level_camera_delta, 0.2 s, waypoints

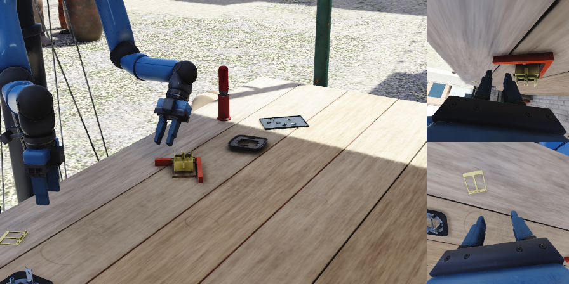R -397 644 1225, 0 100 0, 12 0 99, 56. L -157 671 1589, -27 71 -65, 92 0 -38, 27. Base. Camera 740, -1 39 92, 100 2 0

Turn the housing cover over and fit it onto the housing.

R470507471500502501501 L500500500 B500500500
